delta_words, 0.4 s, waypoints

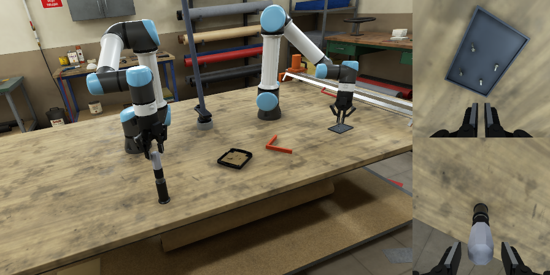R -231 455 839, 0 100 1, 66 0 75, 50. L 658 610 1301, -14 97 -21, 85 1 -53, 8. Camera 684, -4 45 89, 100 9 0

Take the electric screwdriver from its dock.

R down 37 tipaway 0 L right 0 open 1
